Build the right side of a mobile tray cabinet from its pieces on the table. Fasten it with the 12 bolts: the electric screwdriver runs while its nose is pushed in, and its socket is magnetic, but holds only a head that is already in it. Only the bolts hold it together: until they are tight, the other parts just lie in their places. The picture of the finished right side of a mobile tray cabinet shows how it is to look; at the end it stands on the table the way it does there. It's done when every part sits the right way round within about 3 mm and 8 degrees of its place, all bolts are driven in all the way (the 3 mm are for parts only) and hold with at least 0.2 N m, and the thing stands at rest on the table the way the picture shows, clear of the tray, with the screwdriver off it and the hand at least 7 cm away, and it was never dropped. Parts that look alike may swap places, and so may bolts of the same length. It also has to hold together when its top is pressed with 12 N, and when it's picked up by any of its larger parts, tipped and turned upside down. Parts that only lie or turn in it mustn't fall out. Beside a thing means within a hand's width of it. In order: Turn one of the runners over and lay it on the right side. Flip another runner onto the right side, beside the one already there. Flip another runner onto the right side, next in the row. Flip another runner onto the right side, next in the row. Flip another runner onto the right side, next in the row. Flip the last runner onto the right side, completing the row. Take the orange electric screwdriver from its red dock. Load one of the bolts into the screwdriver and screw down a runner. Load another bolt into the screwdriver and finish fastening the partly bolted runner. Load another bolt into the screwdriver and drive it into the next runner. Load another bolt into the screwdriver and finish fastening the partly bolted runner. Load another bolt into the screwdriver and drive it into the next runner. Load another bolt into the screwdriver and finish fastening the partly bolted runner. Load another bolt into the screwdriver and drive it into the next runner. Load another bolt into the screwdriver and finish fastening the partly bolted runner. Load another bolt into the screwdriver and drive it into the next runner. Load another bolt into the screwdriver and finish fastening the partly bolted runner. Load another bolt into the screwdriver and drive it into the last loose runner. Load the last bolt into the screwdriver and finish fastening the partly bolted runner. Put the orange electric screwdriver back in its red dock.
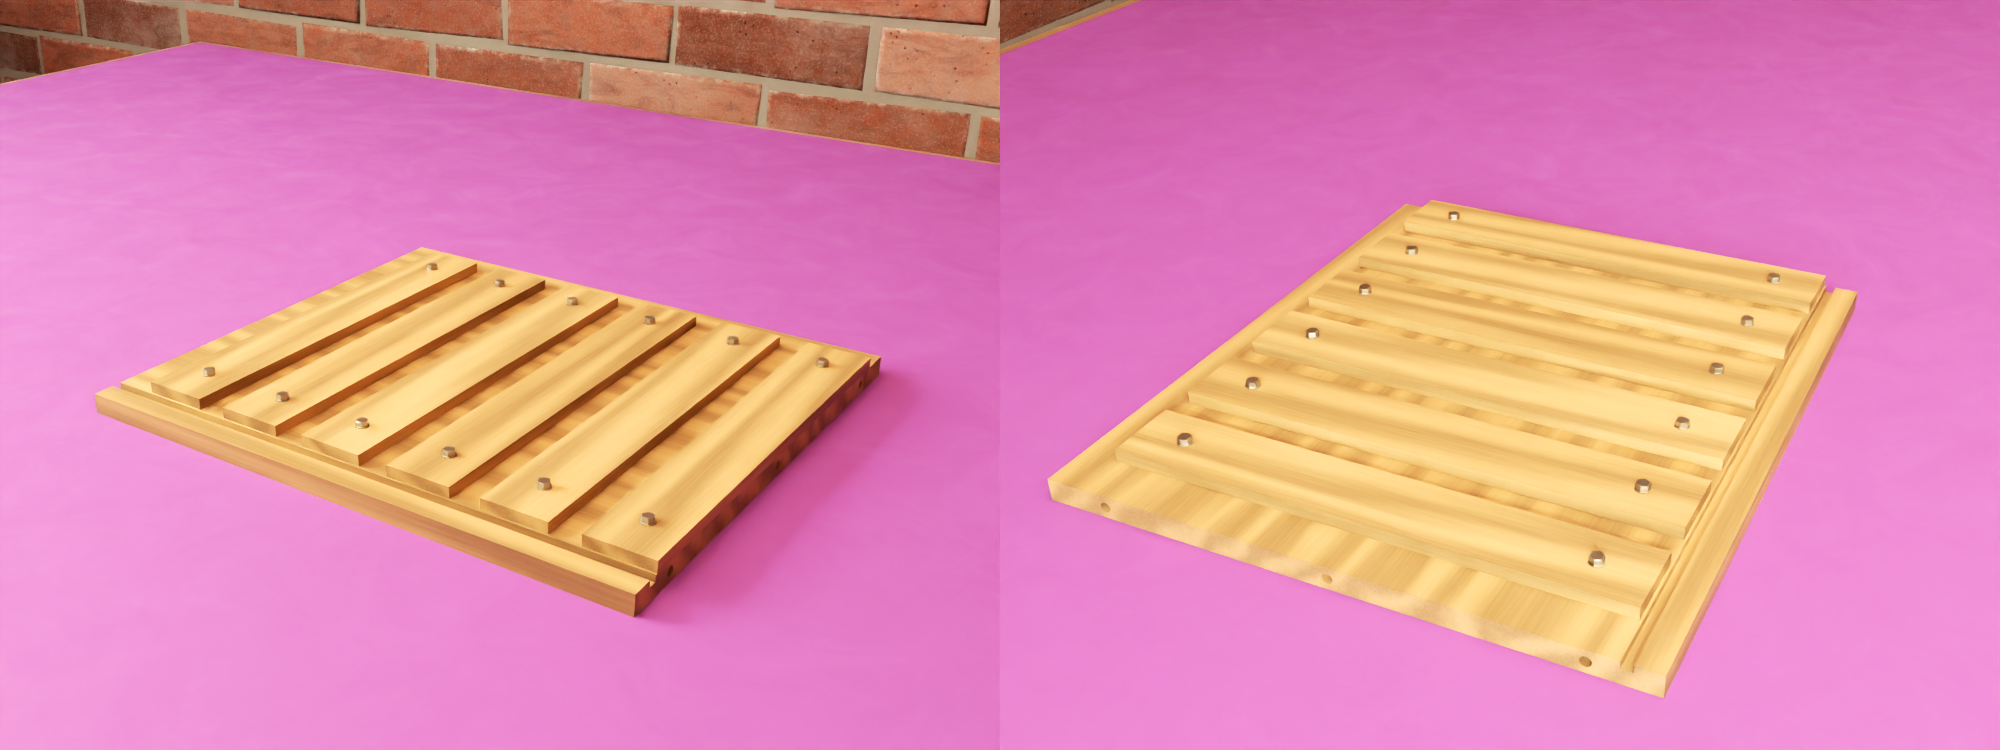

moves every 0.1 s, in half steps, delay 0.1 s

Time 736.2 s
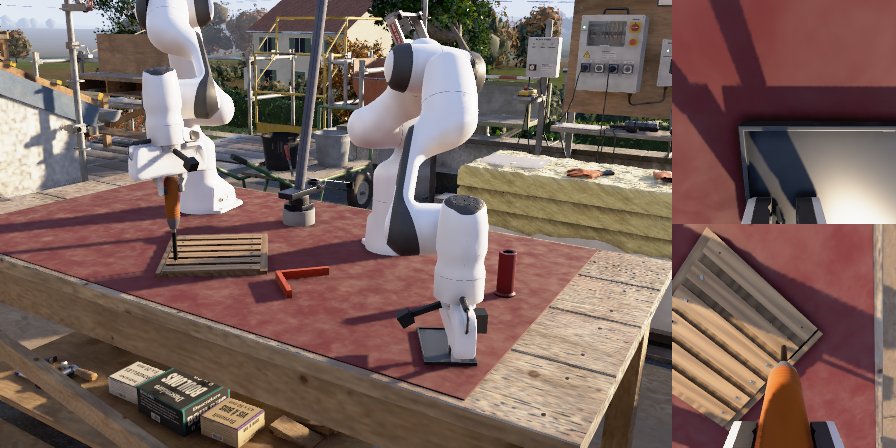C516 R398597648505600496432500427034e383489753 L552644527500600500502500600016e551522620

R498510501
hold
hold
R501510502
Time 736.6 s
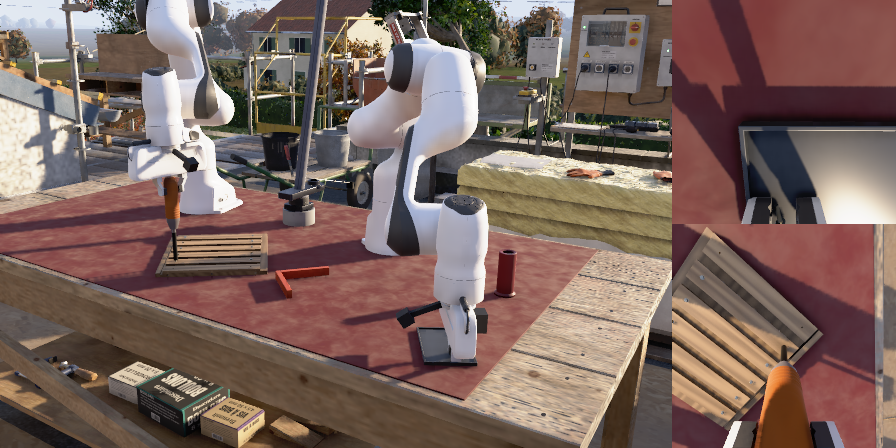C516 R398597648505600496432501427034e383489753 L552644527500600500502500600016e551522620

hold
hold
hold
hold
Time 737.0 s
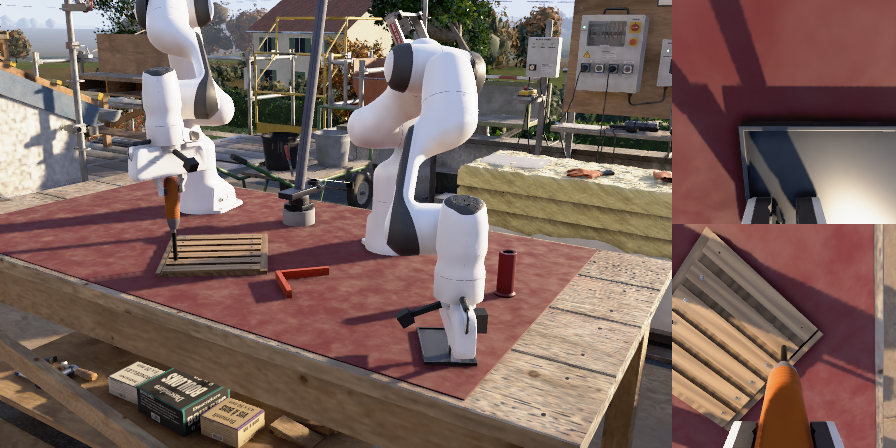C516 R398597648505600496432500427034e383489753 L552644527500600500502500600016e551522620

hold
R501510502
hold
hold
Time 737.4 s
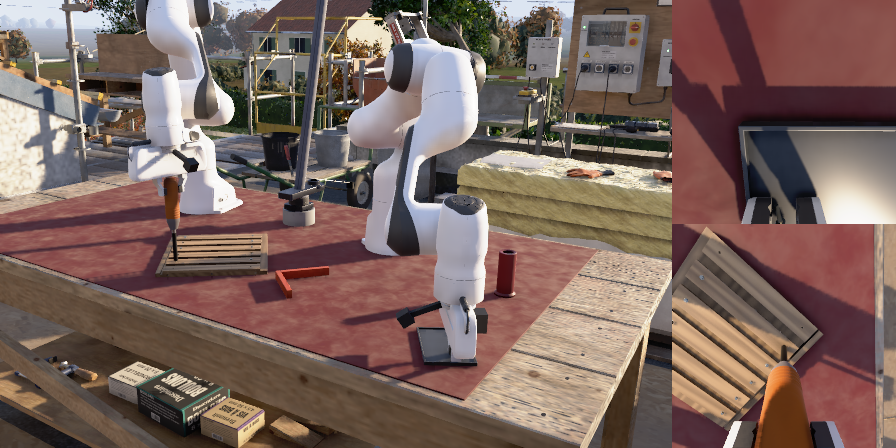C516 R398597648505600496432500427034e383489753 L552644527500600500502500600016e551522620

R499510503
R498510501499502498500
hold
R501510502
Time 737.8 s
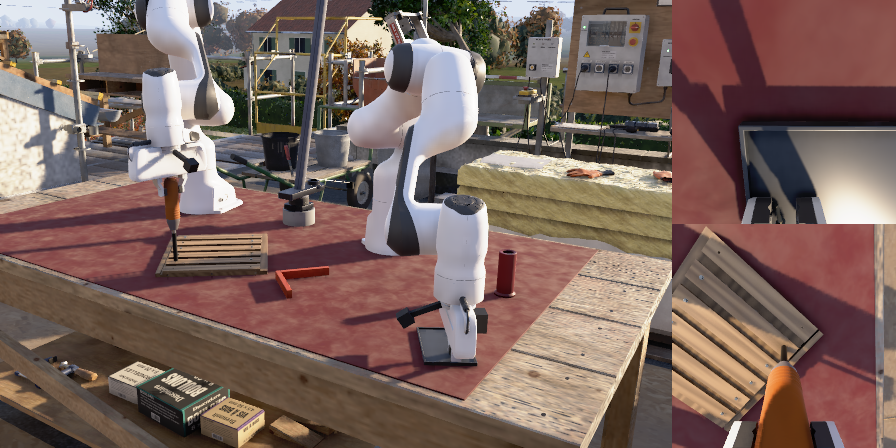C516 R398598648505600496431500427034e383489753 L552644527500600500502500600016e551522620

hold
hold
hold
hold
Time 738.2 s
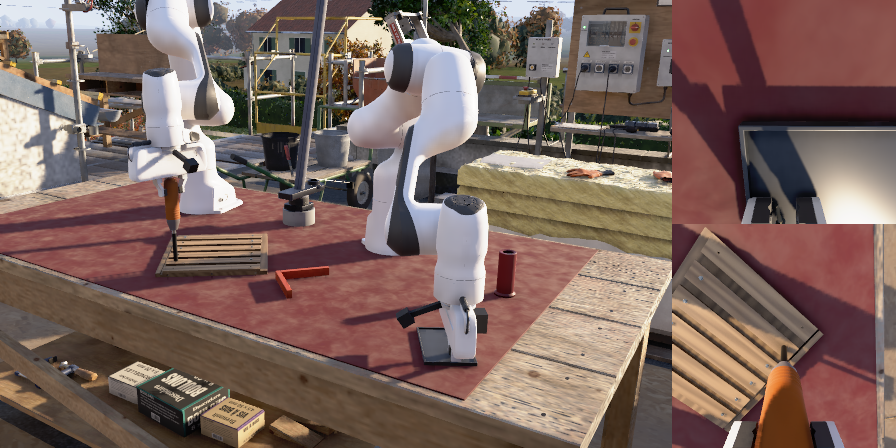C516 R398598648505600496431500427034e383489752 L552644527500600500502500600016e551522620

hold
R500510500
hold
hold
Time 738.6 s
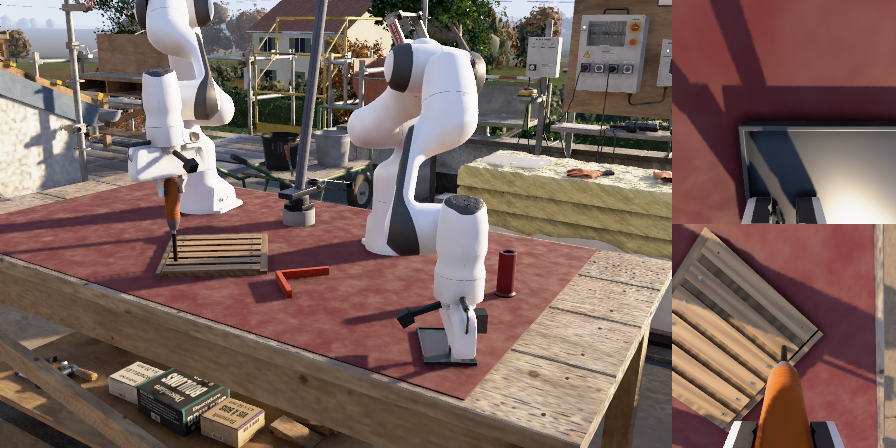C516 R398598648505600496431500427034e383489752 L552644527500600500502500600016e551522620

R499510503
hold
hold
hold
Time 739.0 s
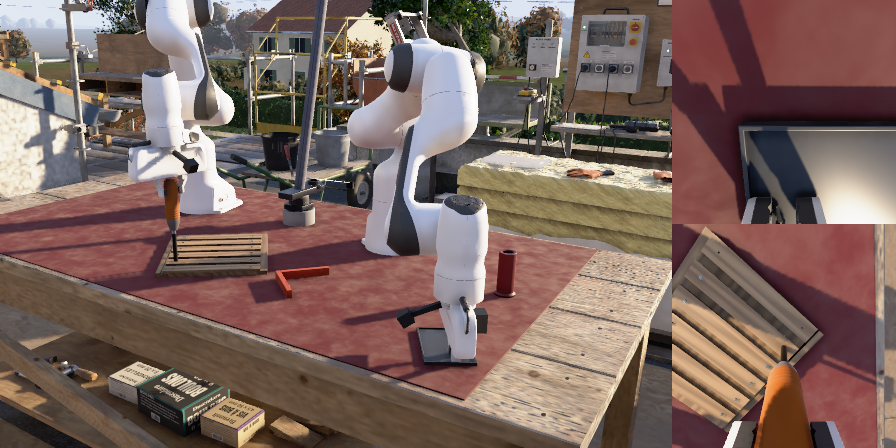C516 R398598648505600496431500427034e383489752 L552644527500600500502500600016e551522620

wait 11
R501508502 L498500501500500500484
R501504502500494500500
R501494502500488500500
R499472503500486500500
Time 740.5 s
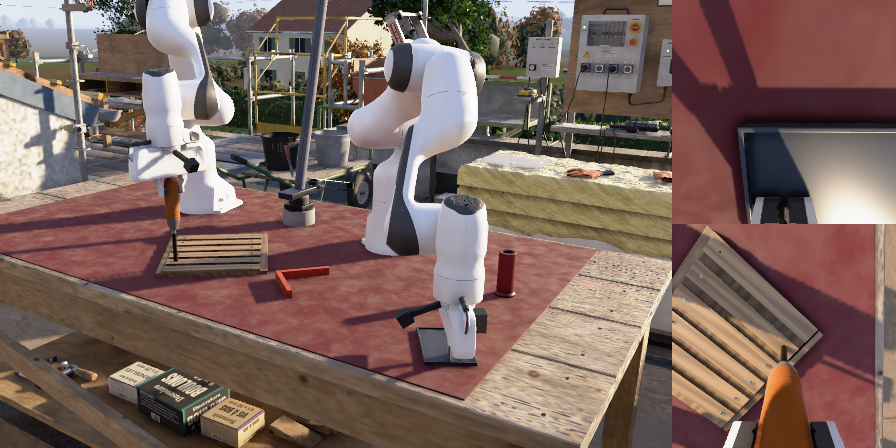C516 R398597648505600496434500425034e383489752 L552644527500600500502500600002e550522620

R501454502500488500500
R500458500500492500500
R499482498
hold
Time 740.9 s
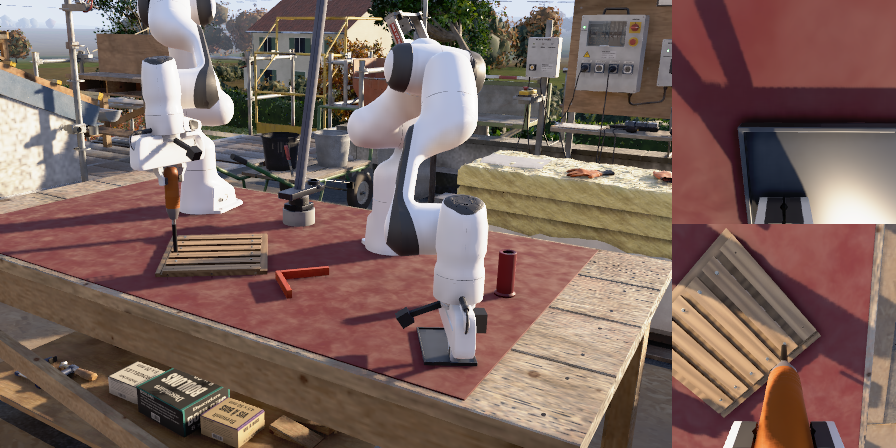C516 R398591648506600496439500420034e384487756 L552644527500600500502500600002e550522620

hold
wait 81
R503496501 L502498499
R508492498 L502494499
R516486496 L500488500
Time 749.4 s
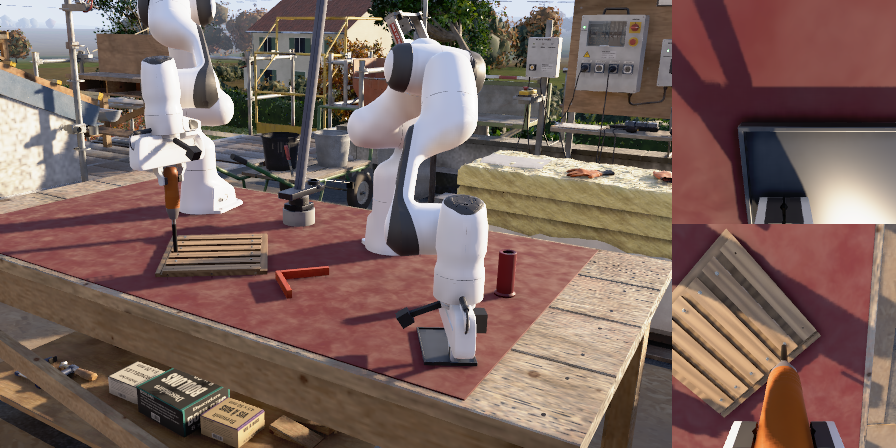C516 R399591648506600496439501421034e384487756 L552644527500600500502500600002e551522620

R525482491500502500500 L498482501
R537476488 L496476505499496498500
R551468485500502500500 L490474510500492496500
R563458481498504501500 L479472519502486492500
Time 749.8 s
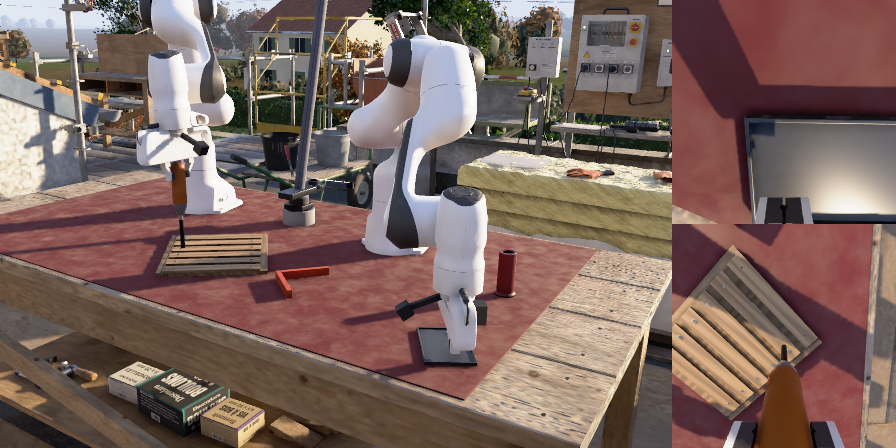C516 R405587646506600496438501421034e385487756 L551640528501600499500501600002e550519621

R571452476 L471472530502480487500
R576450476500504500500 L461472540504472482500
R572452478 L452480554506466478500
R572454478499504498500 L443482562509460475500
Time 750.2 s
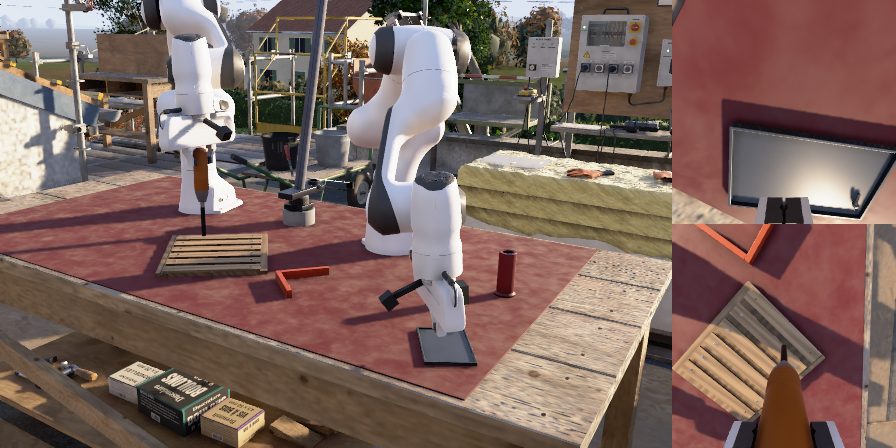C516 R420577641505600496435500424034e387488754 L544635535510599502483500598002e543512625

R577452477497504499500 L437484568510458474500
R577452477498504501500 L433484569512456473500
R572454478500504500500 L436486570515456473500
R563462478499504498500 L437486567516456475500
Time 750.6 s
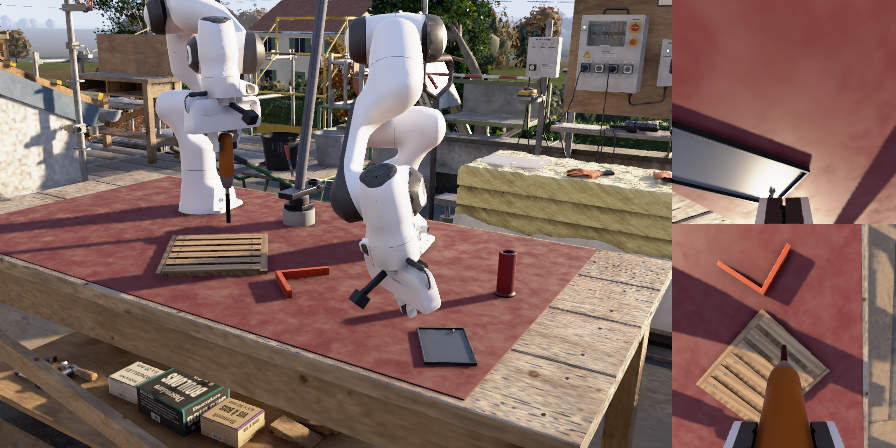C516 R436567636505600495433500426034e390491749 L531631549526596514452500588002e530506631

R555472483 L439488567518458479500
R543482487500502500500 L437488568519458480500
R529490491500502500500 L438486569521456481500
R517496493 L433484569524454482500
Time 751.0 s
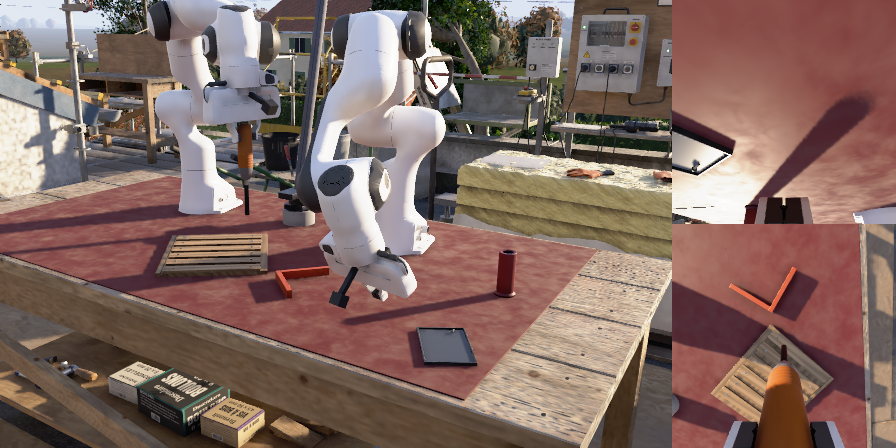C516 R446562633505600495431500427034e393494744 L518629563532588534427500568002e522504634

R507500496 L432484570526454485500
R502502499 L430484571527454487500
L431486573528454489500
R500498500 L430486571529454491500
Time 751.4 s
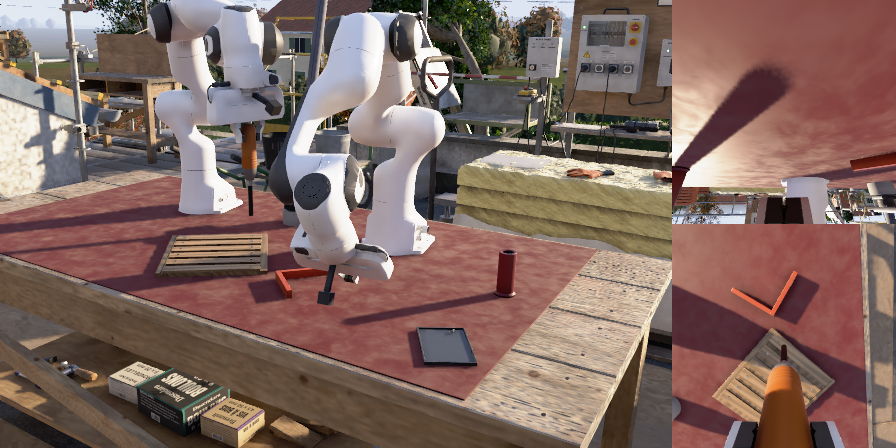C516 R448563632505600495431500427034e394495743 L504625578525577559408500539002e517505635

L431484569529454495500
L430484567529454498500
L432486563528456500500
L433488565529456502500
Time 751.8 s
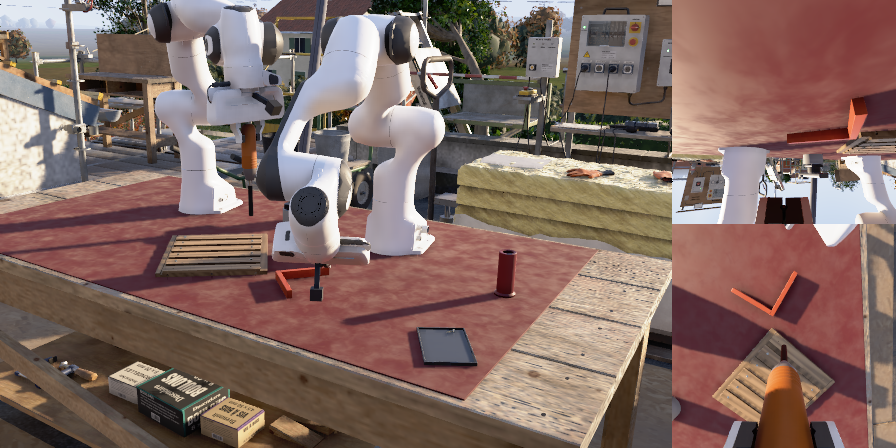C516 R448563632505600495431500427034e394495743 L489622593505563578400500507002e515506634

L433486565530454504500
L432484566528454505500
L432484566527454508500
L430484567526452510500
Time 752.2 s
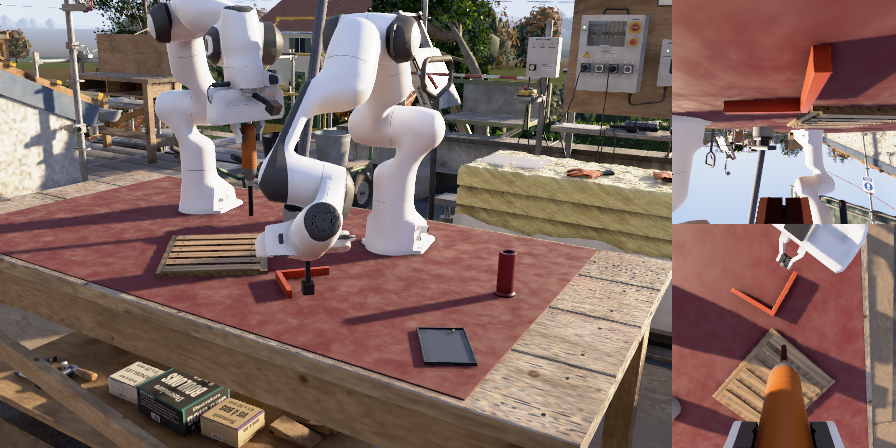C516 R448563632505600495431500427034e394495743 L475619607477546586403500474002e516505635

L429484565526452513500
L430484562524454514500
L434486562522458515500
L441488554517464514500
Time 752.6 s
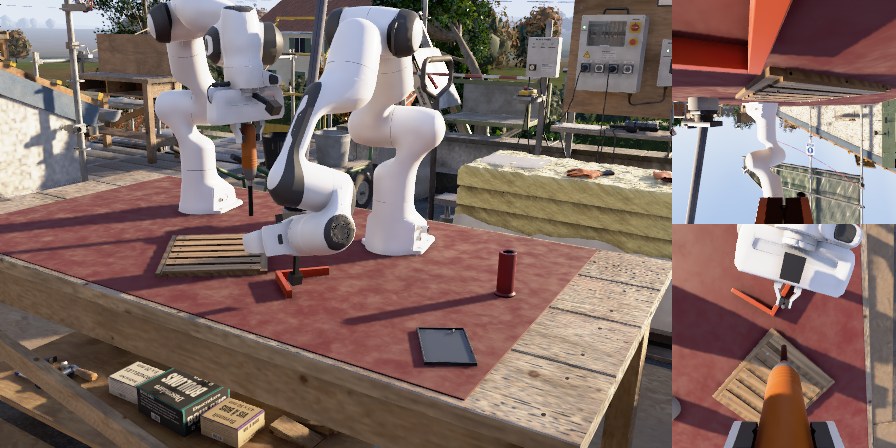C516 R448563632505600495431500427034e394495743 L460616621446527580417500444002e518502638

L450492546513472511500
L461496536508478507500
L468498529507486505500
L477500520505492504500
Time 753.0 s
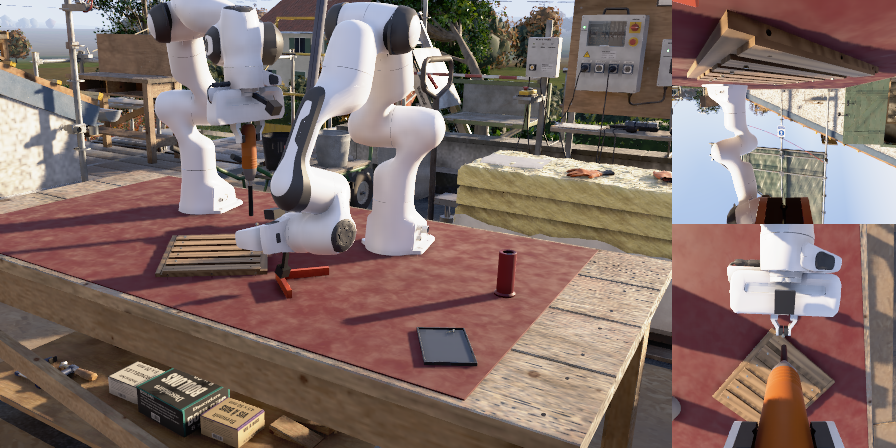C516 R448563632505600495431500427034e394495743 L451615630430517570429500429002e517500641

L485500513
L492502507500498500500
hold
L500500500
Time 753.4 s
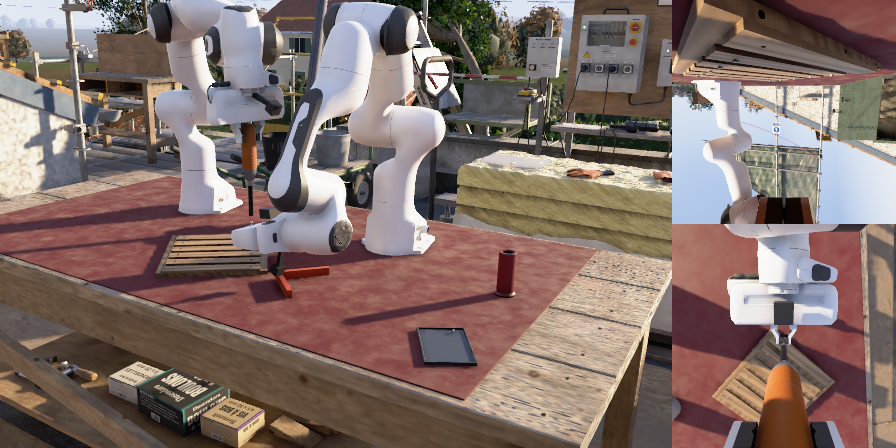C516 R448563632505600495431500427034e394495743 L448615632428515568431500427002e516500641

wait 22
R500500500
R501504502
R499508503
R499510503
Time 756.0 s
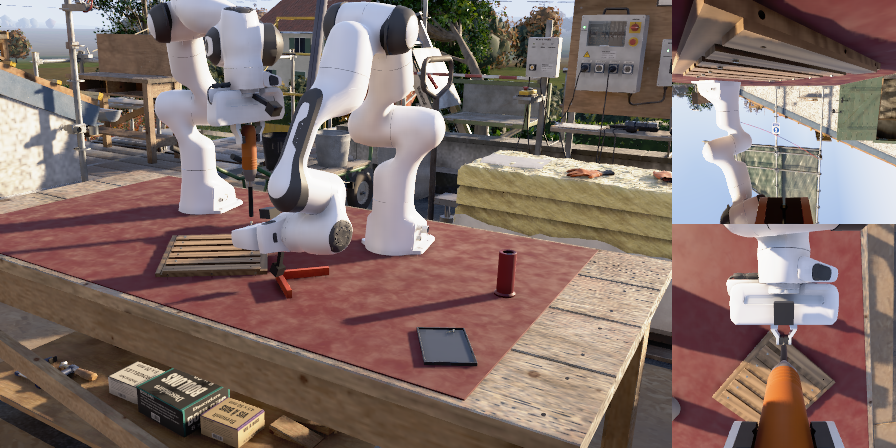C516 R448563632505600495431500427034e394495743 L448615632428515568431500427002e516500641

R497512502
R498512501 L500498500
R500510500
R500508500
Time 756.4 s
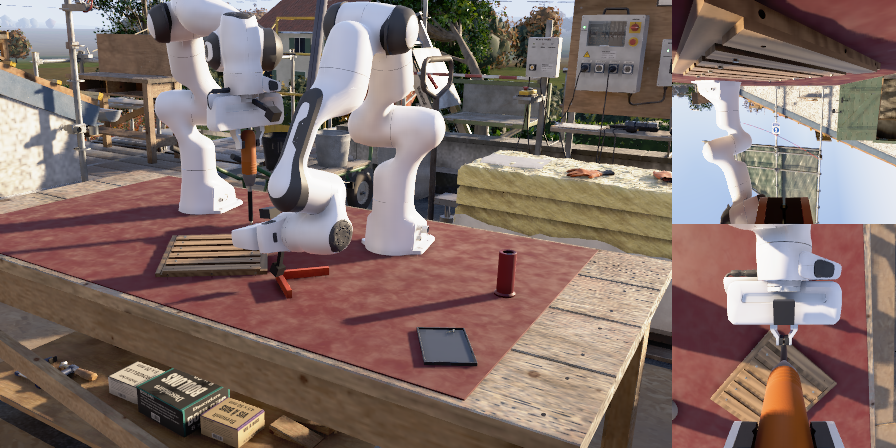C516 R448566632505600495431500427034e394495742 L448615632428515568431500427002e516500641

R501512502
R500514500
R500516500
R498516501
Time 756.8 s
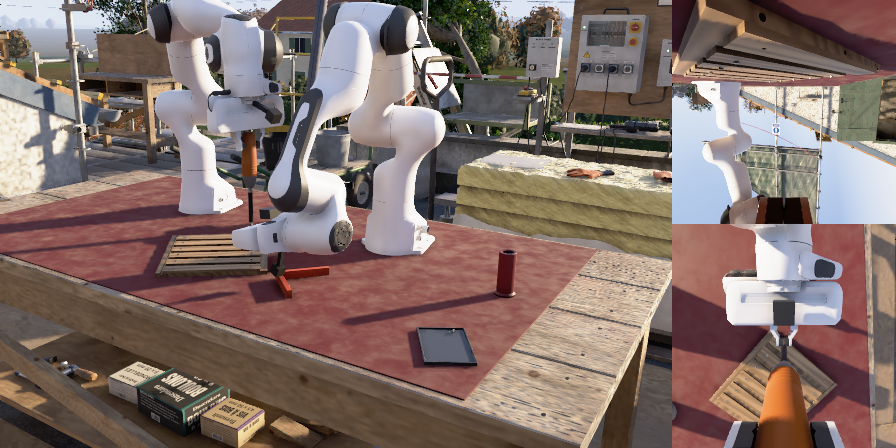C516 R448567632505600495431500427034e394495742 L448615632428515568431500427001e516500641

R499516503
hold
R498508501503496501500
R498504501503482501500
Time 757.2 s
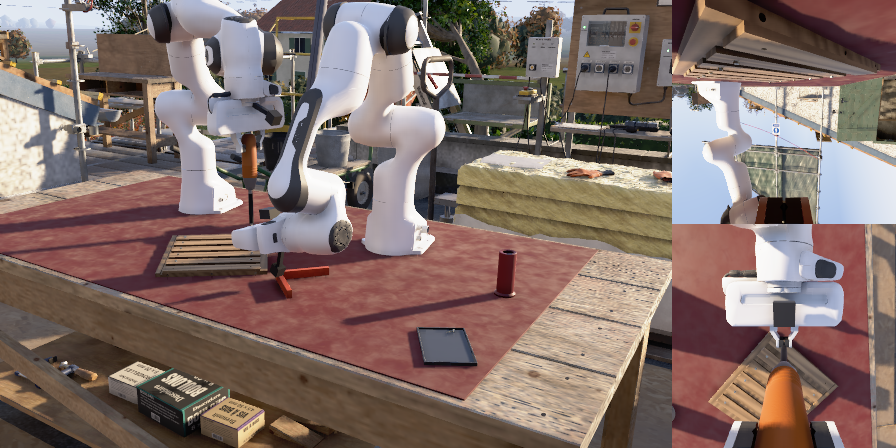C516 R448568632506600494432500427034e394495742 L448615633428515568431500428002e516500641

R498502501501474502500
R499502503500482500500
hold
hold
